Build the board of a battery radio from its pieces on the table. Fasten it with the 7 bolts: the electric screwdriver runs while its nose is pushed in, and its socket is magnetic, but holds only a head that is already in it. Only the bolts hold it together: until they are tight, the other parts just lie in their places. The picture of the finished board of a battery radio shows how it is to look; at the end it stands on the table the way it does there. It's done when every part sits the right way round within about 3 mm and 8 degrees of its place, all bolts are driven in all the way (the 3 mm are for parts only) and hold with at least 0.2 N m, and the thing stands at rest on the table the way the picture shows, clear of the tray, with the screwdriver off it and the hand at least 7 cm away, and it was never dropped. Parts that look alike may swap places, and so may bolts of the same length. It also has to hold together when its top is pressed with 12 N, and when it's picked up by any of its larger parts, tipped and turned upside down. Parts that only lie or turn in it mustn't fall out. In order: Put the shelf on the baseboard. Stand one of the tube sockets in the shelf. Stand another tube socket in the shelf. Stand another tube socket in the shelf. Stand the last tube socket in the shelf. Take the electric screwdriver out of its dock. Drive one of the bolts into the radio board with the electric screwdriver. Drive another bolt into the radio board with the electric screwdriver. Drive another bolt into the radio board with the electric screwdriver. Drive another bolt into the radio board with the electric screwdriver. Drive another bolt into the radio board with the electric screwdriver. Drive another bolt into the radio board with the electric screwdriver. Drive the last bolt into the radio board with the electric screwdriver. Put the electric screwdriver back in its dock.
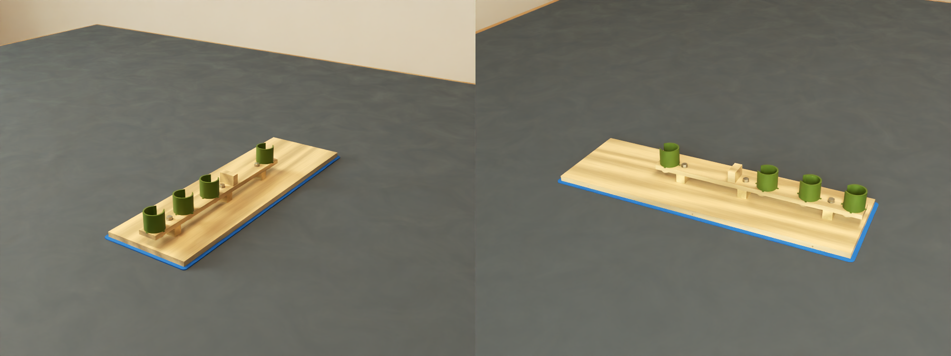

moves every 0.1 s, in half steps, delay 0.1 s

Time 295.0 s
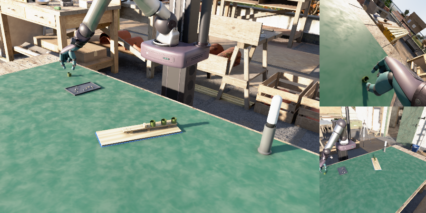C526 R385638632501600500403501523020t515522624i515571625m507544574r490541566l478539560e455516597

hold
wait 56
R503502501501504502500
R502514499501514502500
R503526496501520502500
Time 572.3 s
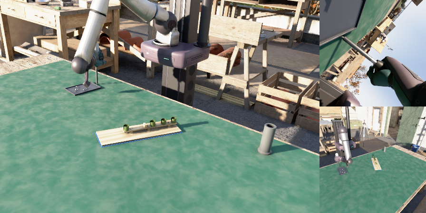C526 R440618619578503563437508577000t534565602i519538568m505537568r491532564l478531562e446532591

R502488499i501508488
R496486502t499503498
R493488504
R489490506m500508488
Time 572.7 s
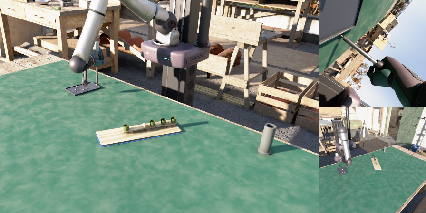C526 R440617618580503560440507580000t534565602i520538568m506537568r491532564l478531562e446531592

R487492505
Rt499504498i502508488
R495496503
hold
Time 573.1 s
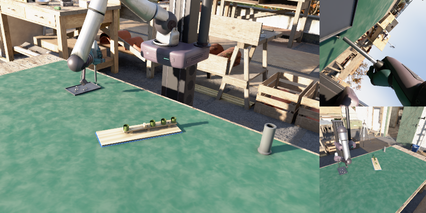C526 R438616619580502560440508580000t534565602i520538568m506537568r491532564l478531562e446531593

Rt499502499m499508488l501509487
Rt500501499
hold
hold
Rt499501499
hold
Rt499502499
Ri501508488m500508488l500509488
hold
Rt498502499
hold
Rt498503499
hold
Rt499503498
Rt500502499
Rt500501499
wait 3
Rt499502498
hold
Rt499503498i500508488
hold
hold
Rt498503499
hold
Ri501508488
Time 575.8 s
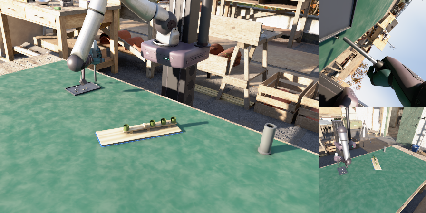C526 R438616619580502560440508580000t535564602i520538568m505536568r491532564l478530561e446531593

hold
hold
Rt499503498
hold
Ri502508488
hold
Rt499504497
Rt500502499
Rt500501499
hold
hold
hold
hold
Rt499502499m500509489
hold
Ri501508488
Rt498502499
Rt498503499
hold
hold
Rt499502499
Rt500501499
hold
Rm500508488
hold
hold
Rt499502498
Rt499503498i500508488
hold
hold
Rt499503499
hold
Rt498503498
Ri501508487
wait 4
Ri502508488
R499498503499492503500t499503498
R494498505499478503500
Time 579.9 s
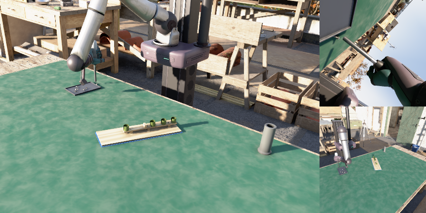C526 R438616619580502560440508580000t534565602i520538568m506537568r491532564l478530561e446531593

R490498507499462503500t500502499
R488500506498454501500t500501500m499508488r498510491
R485500506498448501500
R482500505498448501500
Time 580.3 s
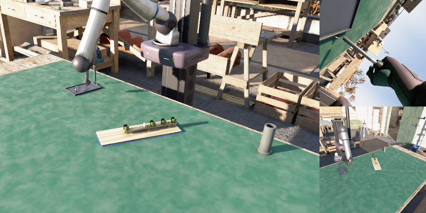C526 R436616621568503573427507567000t535564603i520538568m505537568r491532564l478530561e448529591

R479498504499446503500t499501499
R479496504499446503500
R479496504498446501500m500508488
R480498501498446501500t499502498
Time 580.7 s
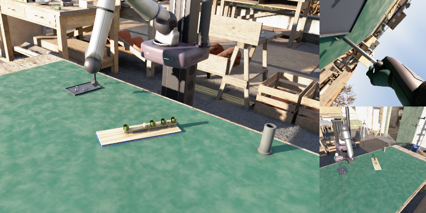C526 R432616622545503589411507544000t535564603i520538568m505537568r490532564l478530561e452527588

R479498499498446501500
R479500498498446501500t498503499i501508487r499511491
R480500497498448501500
R479500495498448501500
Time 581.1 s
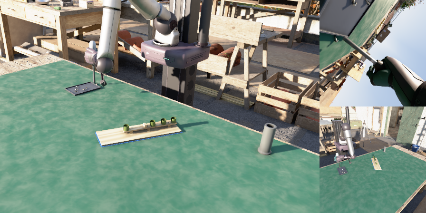C526 R427616622518503598402507517000t535564602i520538568m505537568r491532564l478530561e456524586

R478500493498446501500t499503498
R478500493498446501500
R481500494498454501500
Rr499510491
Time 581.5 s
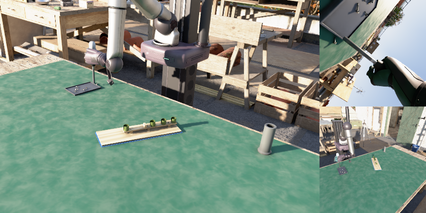C526 R423616621490503599401506489000t535565602i520538568m505537568r491532564l478530561e460522584

Rt499504498
hold
hold
Rt498504497
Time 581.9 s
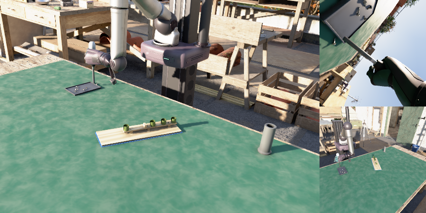C526 R421616620480503598402506480000t535565602i520538568m505537568r491532564l478530561e461522583

R501498502497500499500i500508488
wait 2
Rm501508488
Ri501508488
hold
Rm500508488r500510491
hold
Rt499504497
hold
Ri502508488
hold
Rr499510491
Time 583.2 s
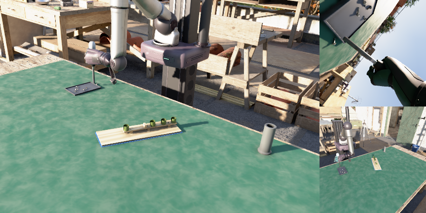C526 R421616620480504598402506480000t535565602i520538568m506537568r491532564l478530561e461521583

Rt499503498
Rt500501500
hold
Rt499500500
Ri501508488m499508488r498510491
Rt499502499
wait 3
Rt499503498m500508488
hold
Rt498503498
Ri500508488
Rr499510491
hold
Rt499503498
hold
Rt499504498
Ri501508488
hold
Rr500510491
Rt499504497
hold
Ri502508488
hold
hold
Rt499503498
Rt500501499m501508488r499510491
hold
Rt499501500
Rm500508488
Ri501508488
Rt499502499r498510491l500509489
hold
Rt498503498
hold
Ri500508488
Rt499503498m499508488
hold
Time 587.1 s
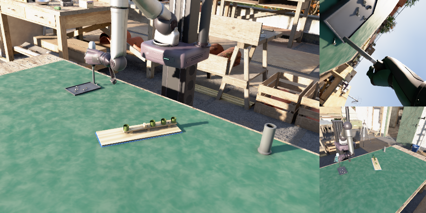C526 R421616620480504598402506480000t534565602i520538568m505537568r490532564l478531562e461521583

Rl501509488
Rt499503497
R502498504m500508488r499510491
R506498511i501508487
R510498520499500498500t499503498
R515500524
R516500526499498498500t499503499l500509488
R513502520
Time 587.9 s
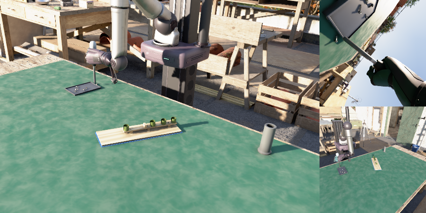C526 R422616622480503598402507480000t534565601i520538568m505537568r491532564l478531562e461521584

R508502516r500510491
R506506511i502508488
R504506507t499504498
R503506505
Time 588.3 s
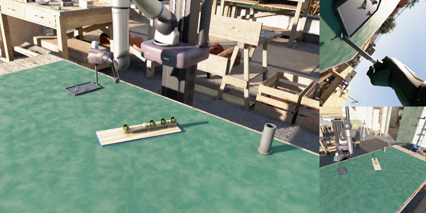C526 R424617625480503598402507479000t534565602i520538568m505537568r491532564l478531562e461521584

R502504504m500508488
R501504502t499503498r499510491
Rt499501499
R499502503
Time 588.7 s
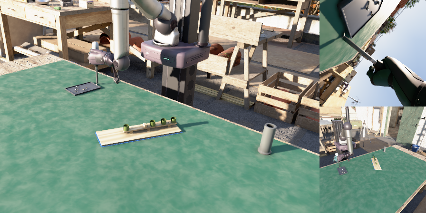C526 R424618625480503598402507479000t535565602i520538568m505537568r491532564l478531562e460522583

hold
hold
Ri501508487
Rt499503498r498510491
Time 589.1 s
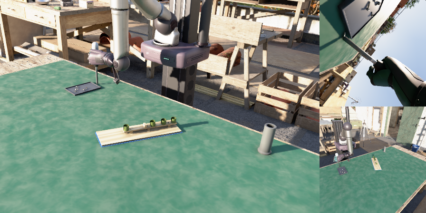C526 R424618625480504598402507479000t535564602i520538568m505537568r491532564l478531562e460523583

hold
hold
hold
Rt499503498l500509487
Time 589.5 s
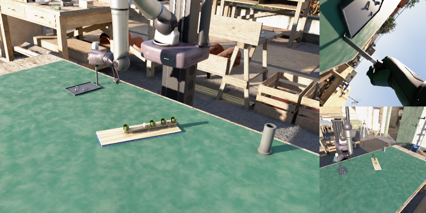C526 R424618625480504598402507479000t535564602i520538568m505537568r491532564l478531562e460523583

hold
hold
hold
Rt499504498i500508488r499510491
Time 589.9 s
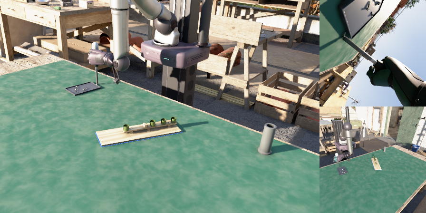C526 R424618625480504598402507479000t535565602i520538568m505537568r491532564l478530561e460523583

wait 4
Rt498504497
Ri501508488
hold
Rr500510491
hold
hold
hold
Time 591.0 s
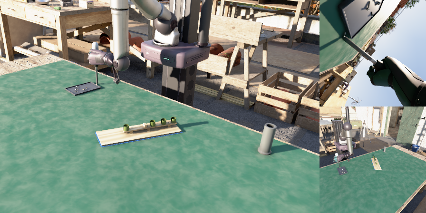C526 R424618625480504598402507479000t534565602i520538568m505537568r491532564l478530561e460523583

Ri502508488
hold
Rr499510491
hold
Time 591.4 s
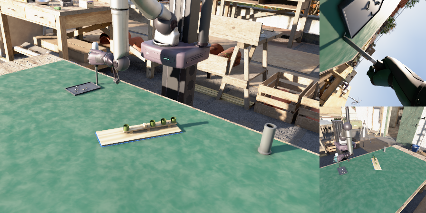C526 R424618625480504598402507479000t534565602i520538568m505537568r491532564l478530561e460523583

Rt500501499
hold
Rt500501500
hold
